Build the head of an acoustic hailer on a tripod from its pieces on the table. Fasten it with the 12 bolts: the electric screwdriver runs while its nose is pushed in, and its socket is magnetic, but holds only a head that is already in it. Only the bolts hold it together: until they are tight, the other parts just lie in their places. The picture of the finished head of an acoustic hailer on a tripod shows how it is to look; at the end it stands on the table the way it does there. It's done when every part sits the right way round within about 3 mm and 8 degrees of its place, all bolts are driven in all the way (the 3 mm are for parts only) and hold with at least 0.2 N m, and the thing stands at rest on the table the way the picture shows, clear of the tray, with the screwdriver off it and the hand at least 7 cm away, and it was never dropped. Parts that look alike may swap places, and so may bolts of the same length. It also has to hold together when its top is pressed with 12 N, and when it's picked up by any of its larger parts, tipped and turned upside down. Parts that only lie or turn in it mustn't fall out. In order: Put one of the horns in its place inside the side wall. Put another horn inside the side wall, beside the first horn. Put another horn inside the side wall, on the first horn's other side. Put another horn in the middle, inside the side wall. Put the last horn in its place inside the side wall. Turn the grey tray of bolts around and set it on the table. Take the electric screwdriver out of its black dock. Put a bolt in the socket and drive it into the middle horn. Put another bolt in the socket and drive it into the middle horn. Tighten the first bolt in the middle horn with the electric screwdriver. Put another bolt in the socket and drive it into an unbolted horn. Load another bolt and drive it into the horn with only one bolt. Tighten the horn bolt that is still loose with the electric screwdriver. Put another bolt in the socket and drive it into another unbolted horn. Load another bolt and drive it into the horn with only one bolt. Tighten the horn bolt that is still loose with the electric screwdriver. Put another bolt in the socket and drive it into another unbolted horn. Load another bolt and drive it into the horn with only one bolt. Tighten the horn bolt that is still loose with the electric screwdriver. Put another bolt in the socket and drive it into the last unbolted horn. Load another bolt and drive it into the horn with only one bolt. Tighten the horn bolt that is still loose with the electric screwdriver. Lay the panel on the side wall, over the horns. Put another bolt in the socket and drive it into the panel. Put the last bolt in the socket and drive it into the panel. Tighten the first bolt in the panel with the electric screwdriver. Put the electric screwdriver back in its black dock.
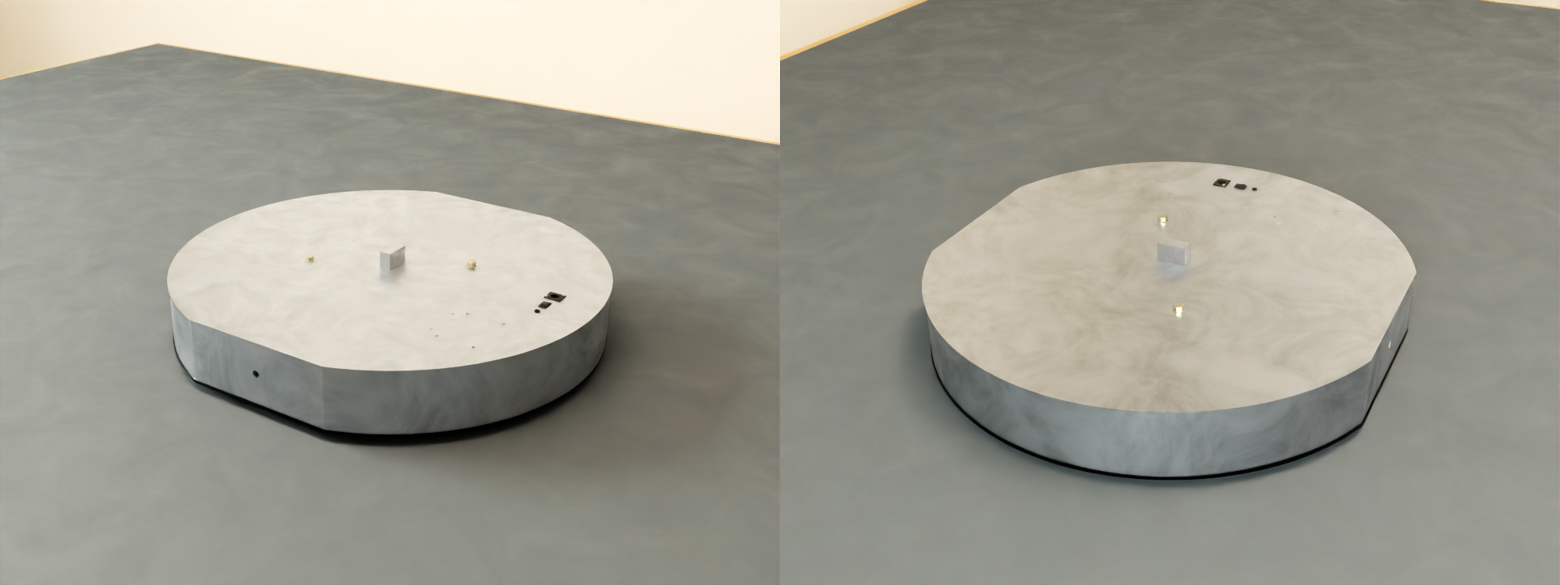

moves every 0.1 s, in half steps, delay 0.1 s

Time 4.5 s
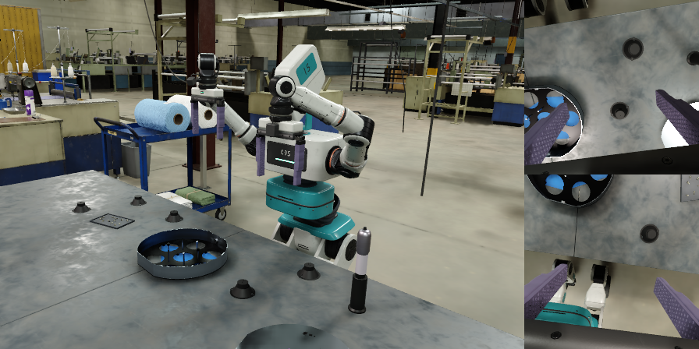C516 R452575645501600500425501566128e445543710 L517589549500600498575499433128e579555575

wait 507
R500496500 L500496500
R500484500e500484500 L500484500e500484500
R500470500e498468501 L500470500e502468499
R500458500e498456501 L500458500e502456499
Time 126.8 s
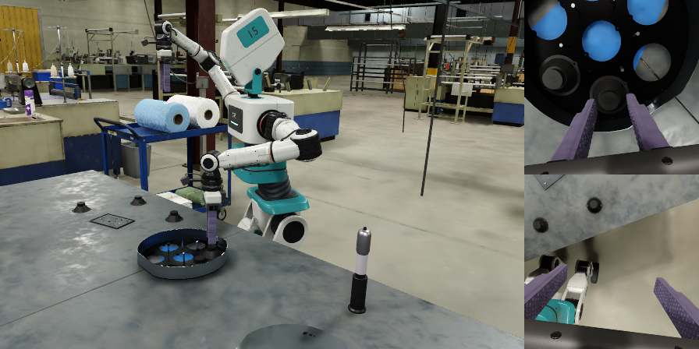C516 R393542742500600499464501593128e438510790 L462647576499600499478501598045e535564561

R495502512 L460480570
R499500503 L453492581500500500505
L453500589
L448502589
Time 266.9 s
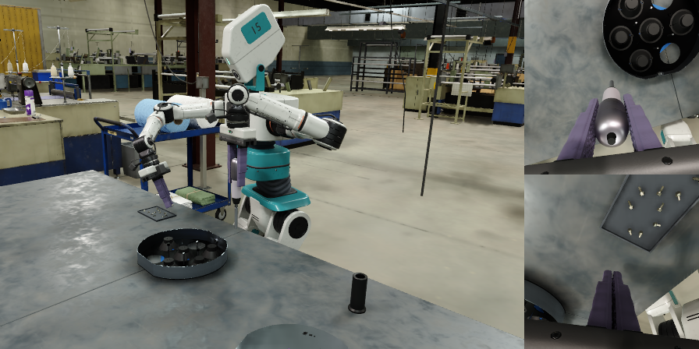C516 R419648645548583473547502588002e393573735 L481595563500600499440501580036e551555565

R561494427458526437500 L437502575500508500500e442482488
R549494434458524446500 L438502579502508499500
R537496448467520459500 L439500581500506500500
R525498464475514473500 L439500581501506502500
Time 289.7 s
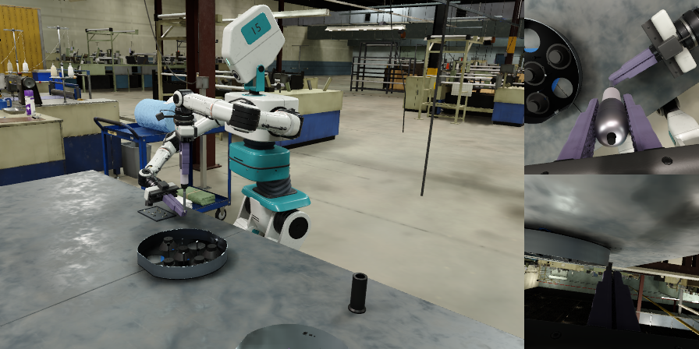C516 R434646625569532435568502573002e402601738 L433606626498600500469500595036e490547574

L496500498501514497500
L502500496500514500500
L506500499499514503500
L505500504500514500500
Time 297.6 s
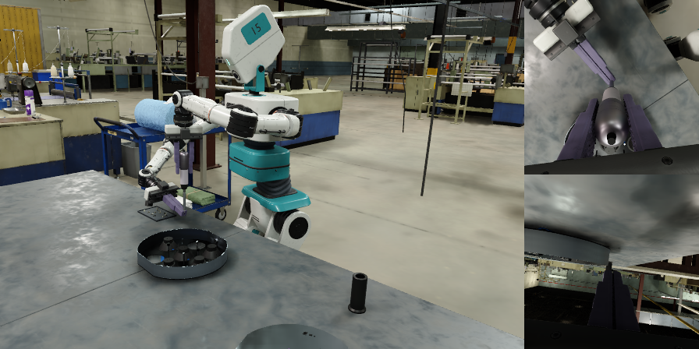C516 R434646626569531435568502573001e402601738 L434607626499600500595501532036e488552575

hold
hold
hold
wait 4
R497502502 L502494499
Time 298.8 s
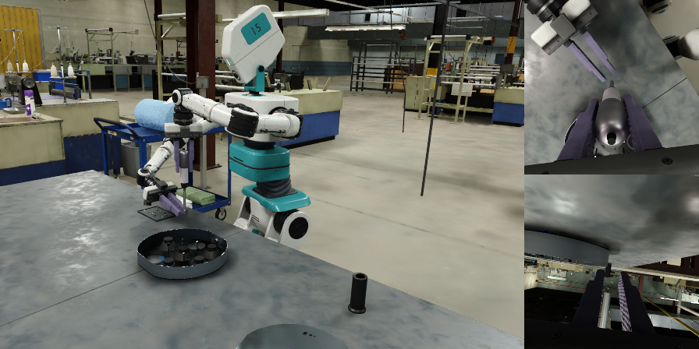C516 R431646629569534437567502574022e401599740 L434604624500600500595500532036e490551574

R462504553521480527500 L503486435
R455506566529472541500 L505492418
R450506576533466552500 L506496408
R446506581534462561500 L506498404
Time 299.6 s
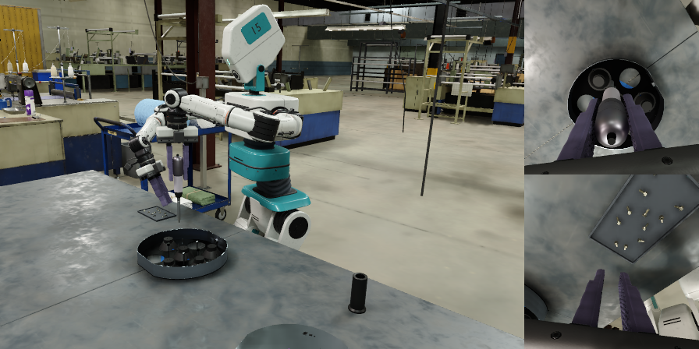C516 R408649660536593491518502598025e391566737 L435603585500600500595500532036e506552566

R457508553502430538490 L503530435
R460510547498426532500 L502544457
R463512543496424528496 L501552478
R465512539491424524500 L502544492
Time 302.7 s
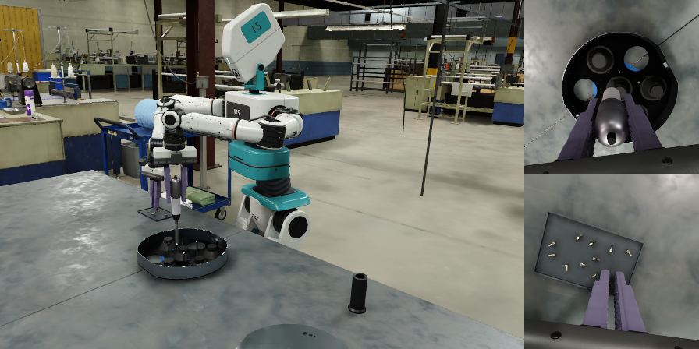C516 R391661679496600492417501555009e391563752 L436617575500600499595500532036e510558564

hold
R500500500
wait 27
L501502502
R500504500 L502512503
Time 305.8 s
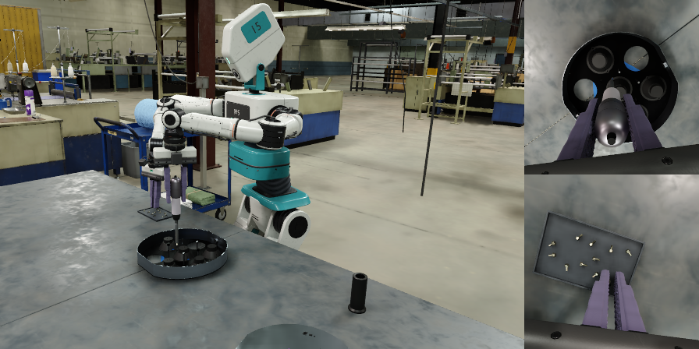C516 R391661679496600492417501555009e391563752 L436617575500600499595500532036e510558564

R501508497 L504522502
R501512497 L503522501
R499514498 L502518499
R498512501 L500514500
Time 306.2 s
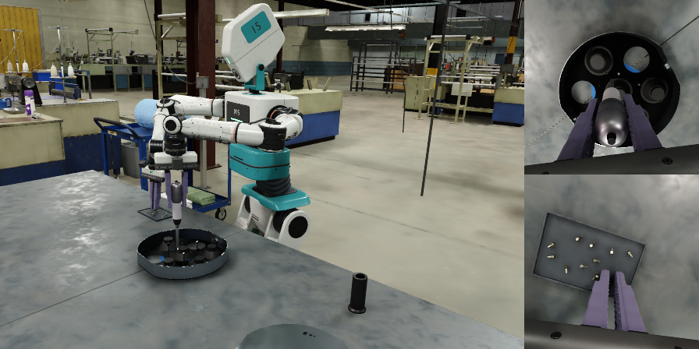C516 R391663679496600492417501555009e391564751 L437622575500600499595500532036e511560564

R500508500 L500510500
L500504500
L499502498
L499502498
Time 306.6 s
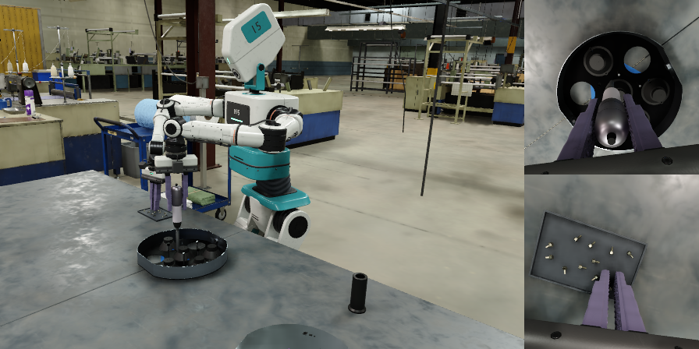C516 R391664679496600492417500555009e391564751 L436624575500600499595500532036e511560564

hold
L498500501
hold
hold
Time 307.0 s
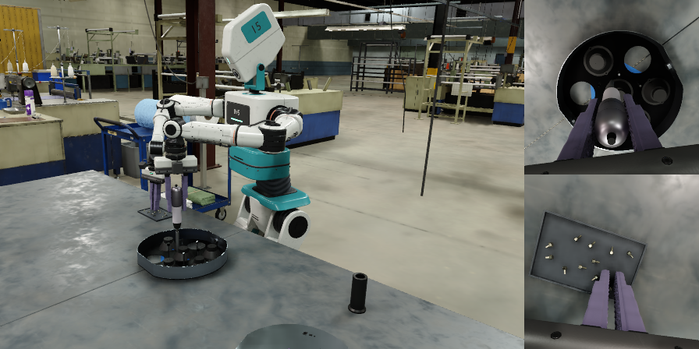C516 R391664679496600493417500555009e391564751 L436624575500600499595500532036e511561564

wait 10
L500498500
hold
hold
L502498499
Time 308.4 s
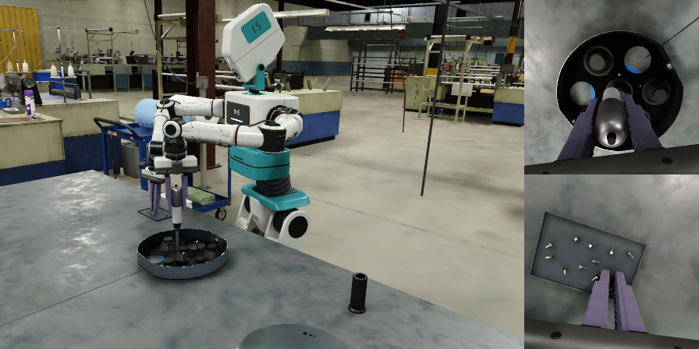C516 R391664679496600493417500555009e391564751 L436624575500600499595500532036e511561564

hold
L502502499
hold
L500502500
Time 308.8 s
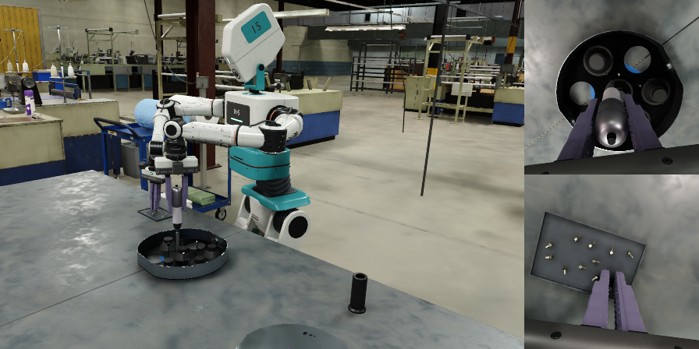C516 R391664679496600493417500555009e391564751 L437625575500600499595501532036e511561564

L500502500
hold
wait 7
L497500502
L494500506
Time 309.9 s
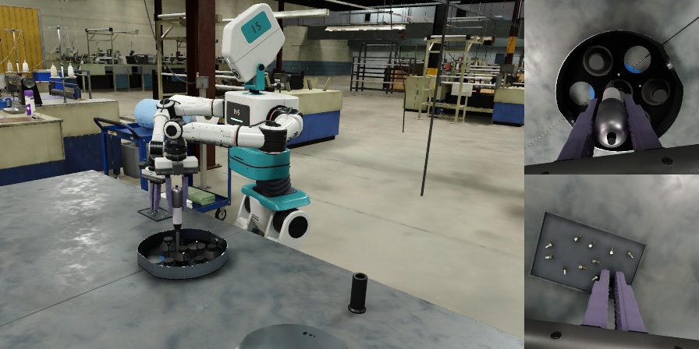C516 R391664679495600492417500555009e391564751 L437625575500600499595501532036e511561564

L494502506
L496500505
L499500503
L502500499
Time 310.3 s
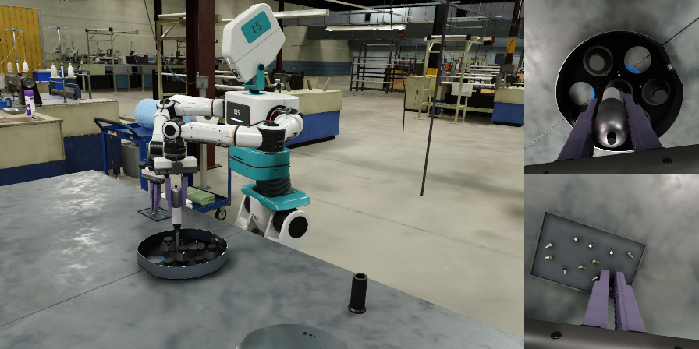C516 R391664679495600493417500555009e391564751 L436625576501600498595500532036e510561564

L501500497
hold
hold
hold
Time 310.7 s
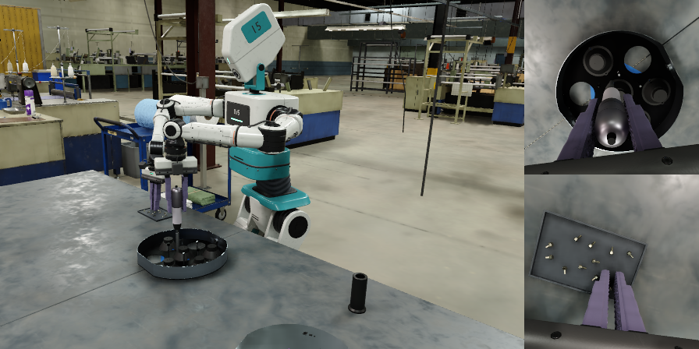C516 R391664679495600493417500555009e391564751 L436625575500600499595500532036e511561564

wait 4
L500502500
L500504500
L500508500
L500510500
L500510500
hold
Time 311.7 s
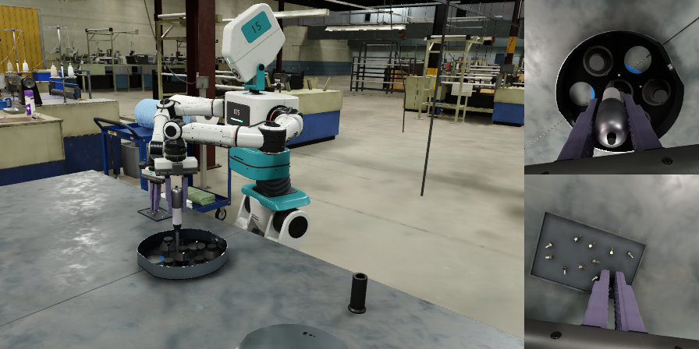C516 R391664679495600492417500555009e391564751 L436626575500600499595500532036e511561564

hold
hold
hold
hold
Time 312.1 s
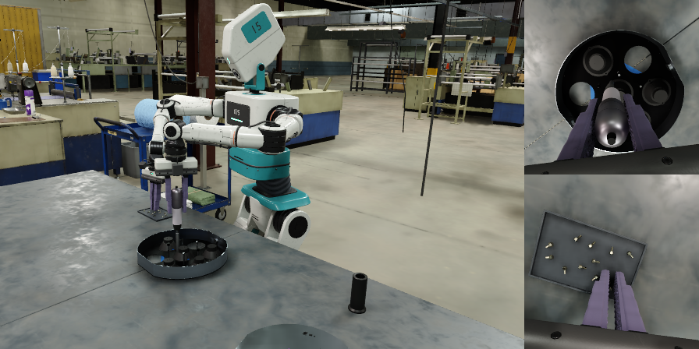C516 R391664679495600492417500555009e391564751 L436626575500600499595500532036e511561564

hold
hold
hold
L499502498
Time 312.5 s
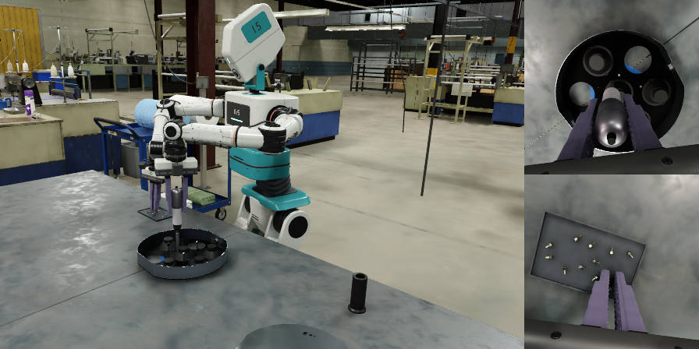C516 R391664679495600492417500555009e391564751 L436626575500600499595501532036e511561564

L499500498
hold
L498502501
hold
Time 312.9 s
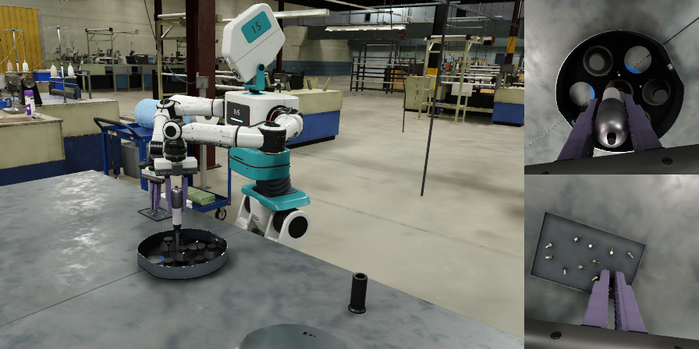C516 R391664679495600492417500555009e391564751 L436625575500600499595500532036e511561564

hold
hold
hold
hold
R500504500500500500497
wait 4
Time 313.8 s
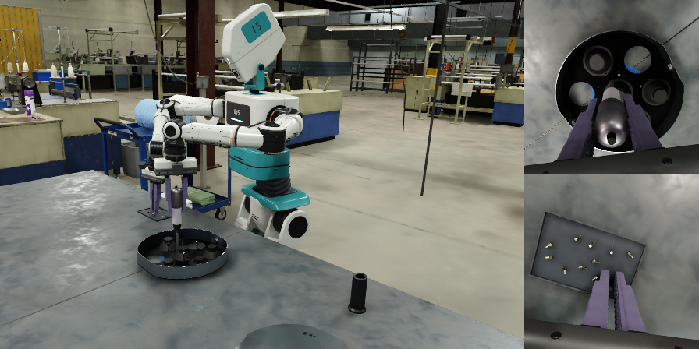C516 R391664679495600492417500555003e391564751 L436625575500600499595500532036e510561564

hold
hold
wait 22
R500498500 L500496500
R500492500 L500488500
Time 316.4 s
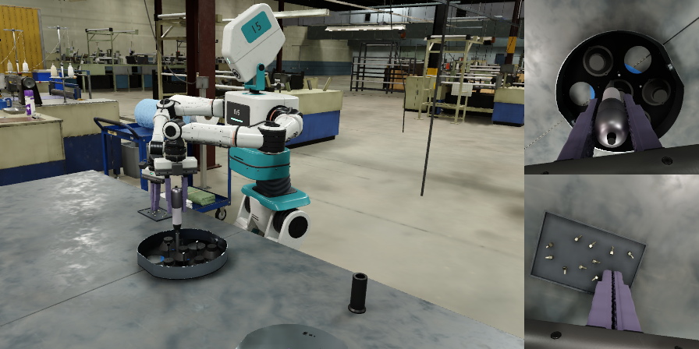C516 R391664679495600493417500555003e391564751 L436625575500600499595500532036e511561564

R502480496502506499500 L500468500
R508472493503516498500 L499448503
R514470485506530494500 L498440513
R522472475508546490500 L497442523
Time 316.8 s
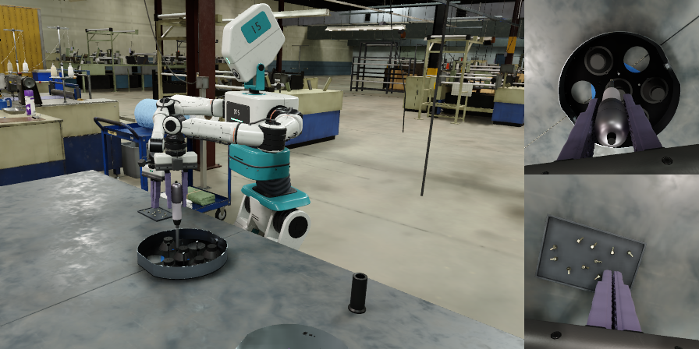C516 R392659678496600495422500562003e391562748 L436618576500600499595501532036e510558564

R531476465512562486500 L498450536
R537482460513574483500 L498460548
R540484458509578480500 L496470556
R539484456506580478500e504504467 L495478561
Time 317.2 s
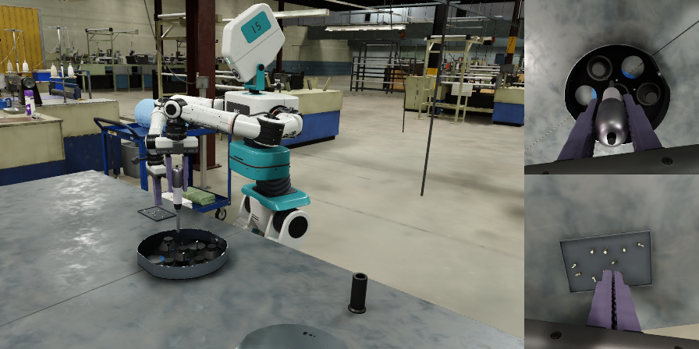C516 R400654670507600502461501592003e391563737 L436608584500600499595501532036e507554565

R540486453503580477500 L494482564
R543486451500578477500 L496484563
R544488446494572471500 L497484565
R546488440487564463500 L496478563
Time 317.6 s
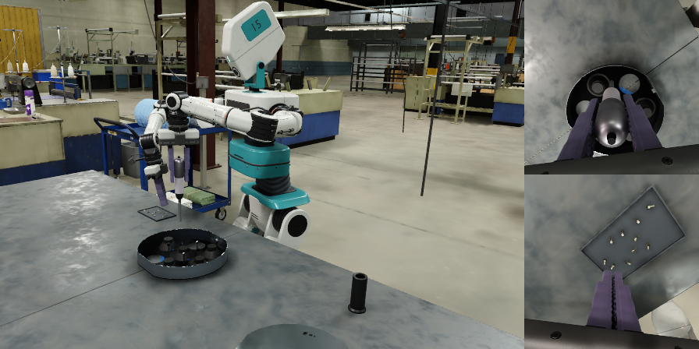C516 R411650657527596492526501597003e392566734 L435604600500600499595501532036e501552567

R552492432479552452500 L496480563
R559494423469540444500 L496480563
R560494418462530439500 L495480561
R559492419456524438500e526604512 L495480561
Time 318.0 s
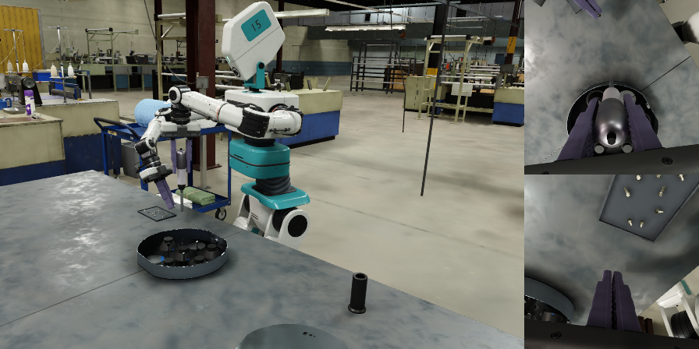C516 R422649642552578465554502584003e394581738 L434601612500600499595501532036e494549571

R552492427456520442500 L494484557e470484520
R540492439461516454500 L494488545
R530492457470512469500 L498488532
R520498474482508481500 L501492521
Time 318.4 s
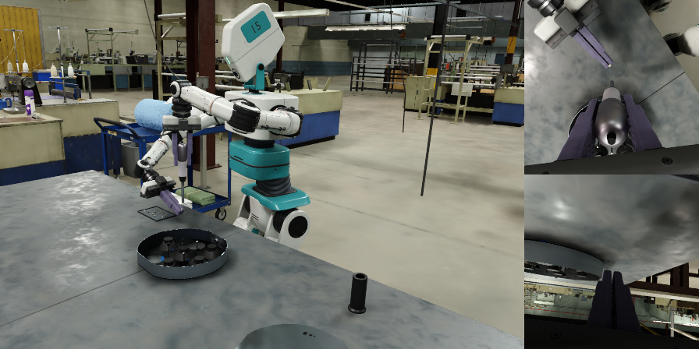C516 R432646627569540439566501575003e402600738 L433598624500600499595501532036e488546575

R509498488490504492500
R503500498496502498500
L500498500
hold
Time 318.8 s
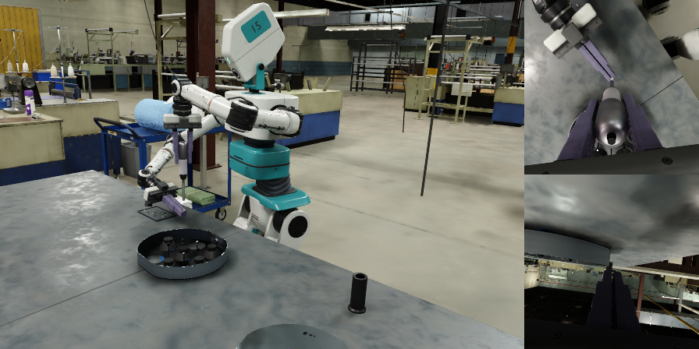C516 R434646625569531435568502573003e404603738 L433597625500600500595501532036e488546575

hold
hold
R500500500500500500497
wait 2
R500500500500500500504
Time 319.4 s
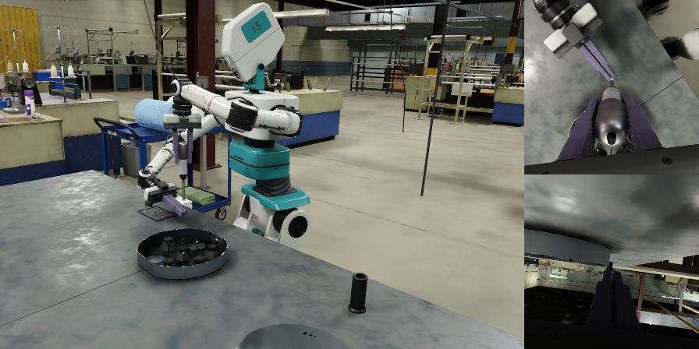C516 R434646625569531435568502573002e404603738 L433597625500600500595501532036e488546575

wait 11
R500500500500500500490
hold
hold
hold
hold
hold
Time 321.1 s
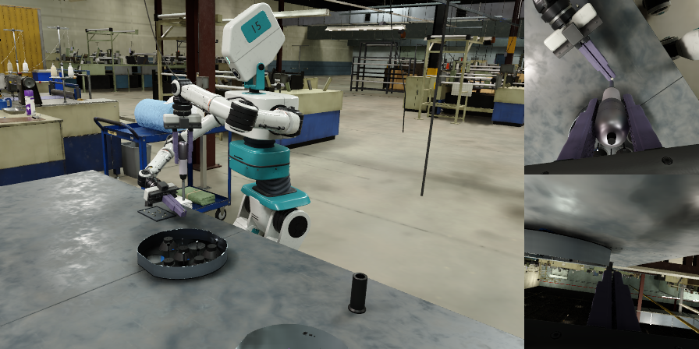C516 R434646625569531435568502573002e404603738 L433597625500600500595501532036e488546575

hold
hold
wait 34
L500500500
L501508502
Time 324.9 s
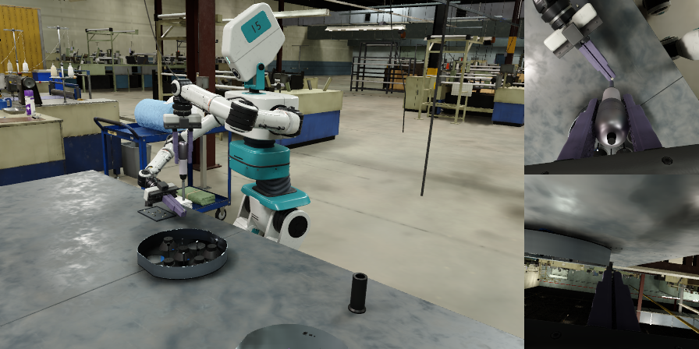C516 R434646625569531435568502573002e404603738 L433597625499600500595501532036e488546575

L501518502
L500530500
L502534499
L502528499
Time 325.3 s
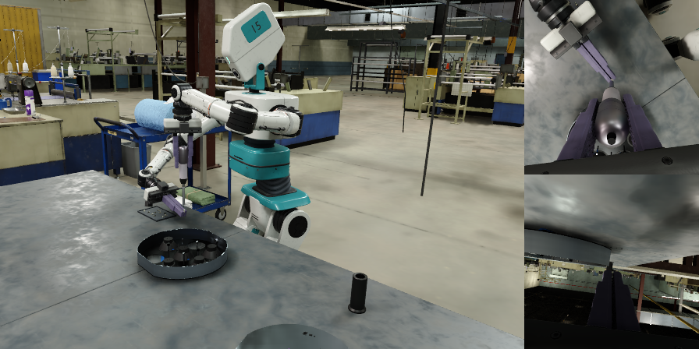C516 R434646625569531435568502573002e404603738 L433603625500600500595500532036e488549575

L500518500
L498510501
L500504500500498500500
L499502498500492500500
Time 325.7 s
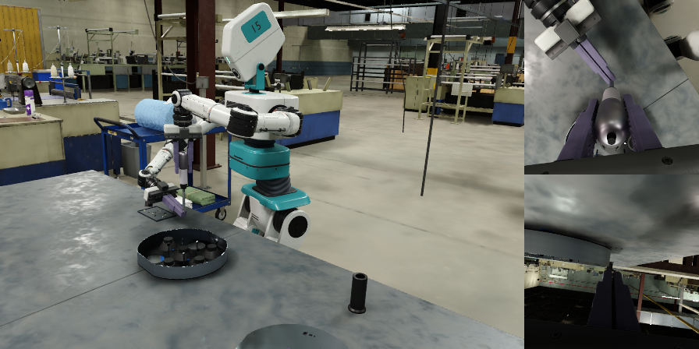C516 R434646625569531435568502573002e404603738 L433606625499600500594501533036e488551574

L499500498500488500500
L503500501498486501500
L507500503498486501500
L500498504500486500500
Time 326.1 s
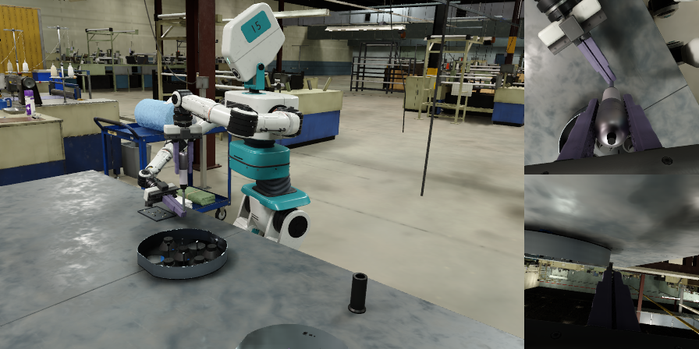C516 R434646625569532435568502573002e404603737 L433607626499600499591501542036e489551574

L495498503502488499500
L496500498500488500500
L501500497501486502500
L504500500501486502500
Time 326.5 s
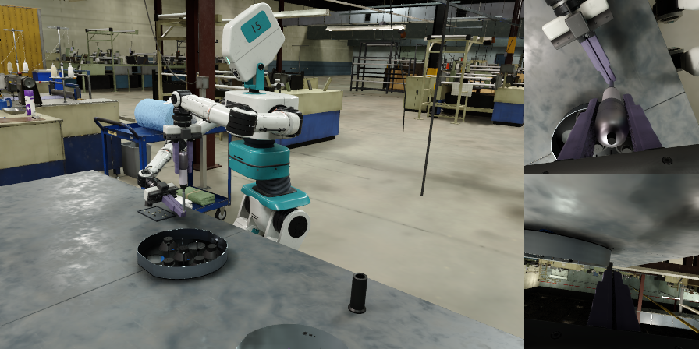C516 R433646625569532435568502573002e404603738 L433607625499600500585500552036e488551574

L503500505498486501500
L498500504500486500500
L495500499500486500500
L500500496500488500500
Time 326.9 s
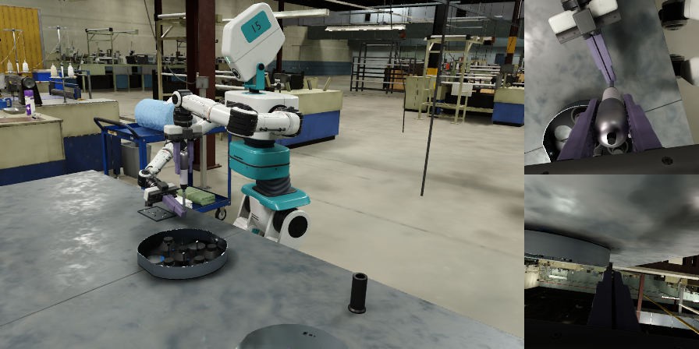C516 R433646625569532435568502573002e404603738 L433607626500600500580501560036e488550575

L505498497501480502500
L502500499500456500500
L498500501499436498500
L497500502498426501500
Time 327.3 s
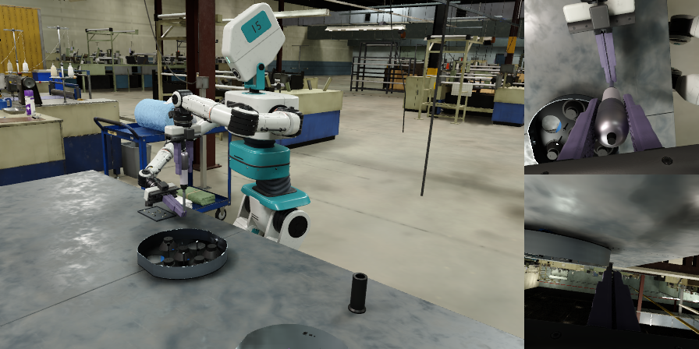C516 R434646625569532435568502573001e404602737 L433607625500600500558500582036e488550574

L499500503498422501500e503488501
L500498500500422500500
L499498498500424500500
L499498498499422503500
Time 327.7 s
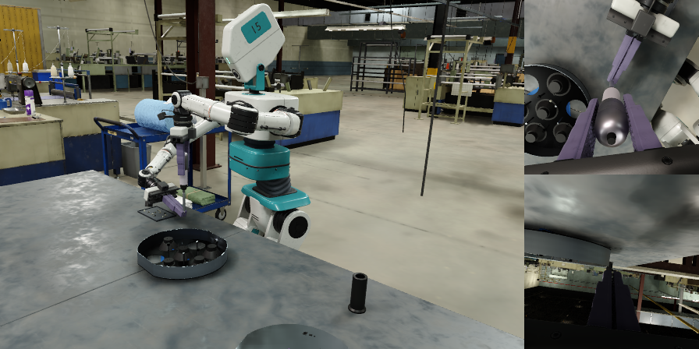C516 R433646625569531435568502573001e404603738 L432607625500600500503500600036e489548574

L502500499498422501500
L502498499498424501500
L502498499500440500500
L500498500500482500500
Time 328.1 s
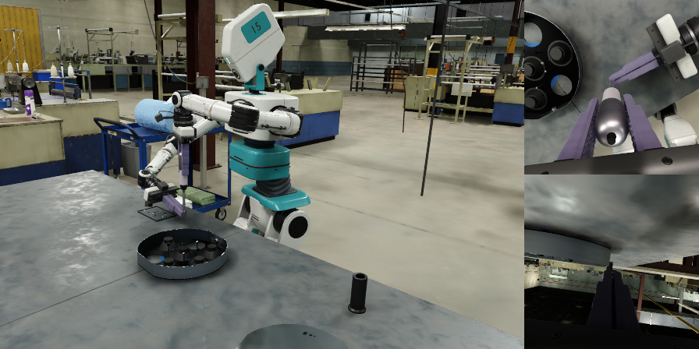C516 R434646625569531435568502573001e404603738 L432607625499600500451499587036e490547574

L500500500498516501500
L500500500498518501500
L500498500
hold
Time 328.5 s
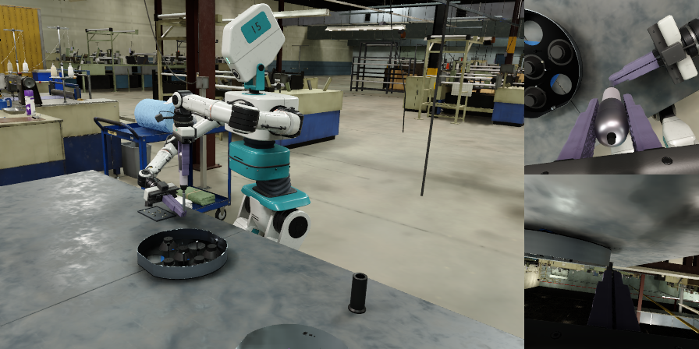C516 R434646625569531435568502573002e404603738 L432607625499600500458499591036e489547574

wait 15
R501500502500500500520
hold
hold
R500500500
hold
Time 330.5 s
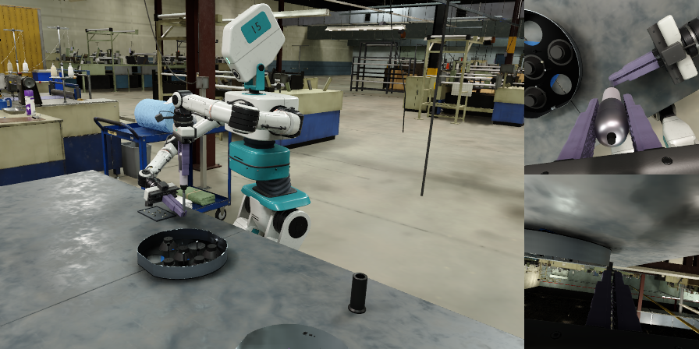C516 R434646625569531435568502573022e404603738 L432607625499600500458500591036e489547574

hold
L500498500
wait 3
L500496500
R496500505 L500492500
R491500512501500502500 L502488496
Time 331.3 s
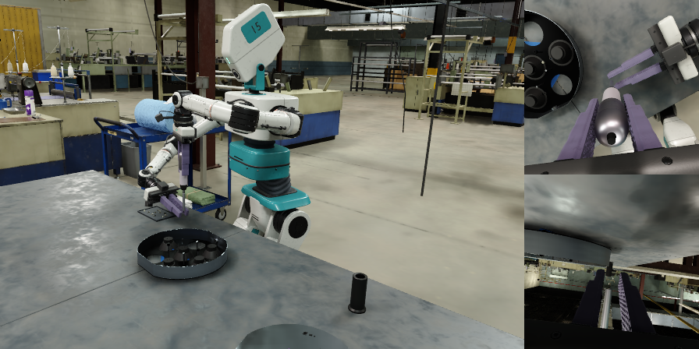C516 R433646625569531435568502573022e404603738 L432607625499600500458500591036e489547574

R482500520506500506500 L505484485
R471502529512500512500 L508482467
R458504543522500524500 L512484446e538492482
R450506557534500538500 L518488429
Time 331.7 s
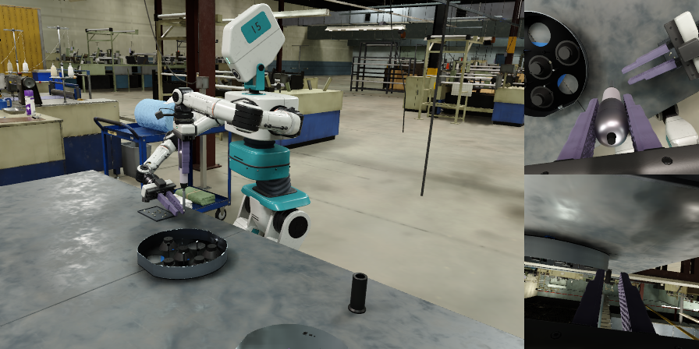C516 R427647632565544438568502573022e400596743 L433604618499600500458500591036e495546572

R443506569546500550500 L523490414
R436506576553500557503 L524494404
R427506581556500560500e473376481 L523498402
R422510584556500560493 L524498404
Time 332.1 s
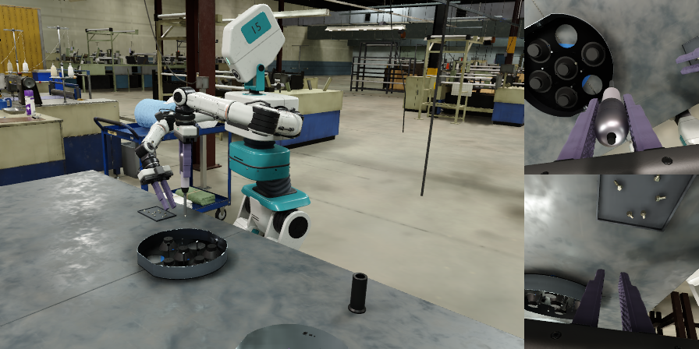C516 R413649648538585463568502573022e392572745 L438603597498600500458499591036e508548566

R422516584553502554500 L525498406499498498500
R427522581547502549485 L525500406
R436528573540502539500 L523502405
R451532559532502530500 L522508408
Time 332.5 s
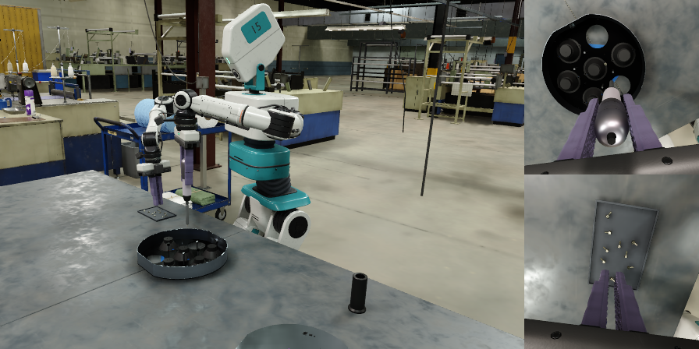C516 R397653665504600495569501573010e391559739 L444603576499600500457500590036e518550563

R468536540521502520500 L520522423
R481532523512500512500 L515536442
R493524511 L509546464
R498516504501500502500 L504548484e511510498
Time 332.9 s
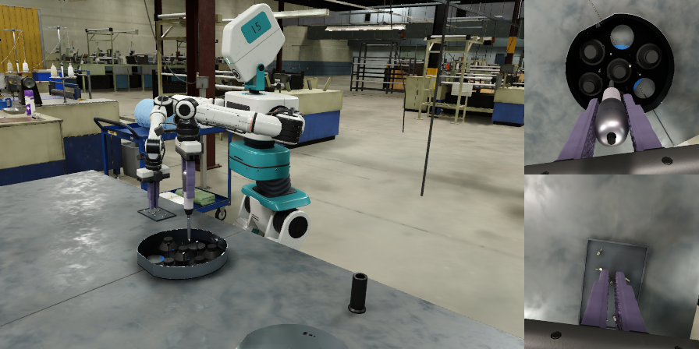C516 R392660672493600505569501572010e391560735 L447611563500600499457500590036e523554562

L504540495
R502502499 L502524499
L501510502
hold
